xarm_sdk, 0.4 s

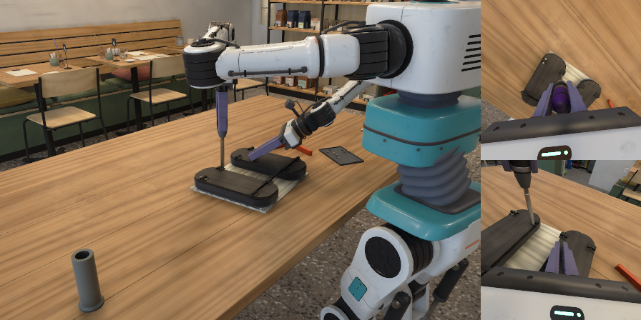R 488 184 60, 57 58 -58, 71 -70 0, 7. L 479 307 189, 0 1 -100, 92 -40 0, 32. Base. Camera -483 880 565, 76 -51 -40, -55 -83 0
right.set_servo_cartesian([488.3, 183.5, 60.1, 179.9, -54.4, 45.2])
right.set_gripper_position(49)
left.set_servo_cartesian([479.2, 307.3, 189.4, 179.9, -0.5, 66.4])
left.set_gripper_position(213)
base.move(0.0, 0.0, 0.0)

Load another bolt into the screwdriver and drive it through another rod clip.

right.set_servo_cartesian([488.3, 181.3, 53.3, 180.0, -53.3, 44.9])
right.set_gripper_position(58)
left.set_servo_cartesian([479.4, 308.7, 186.8, 180.0, -0.4, 66.4])
left.set_gripper_position(0)
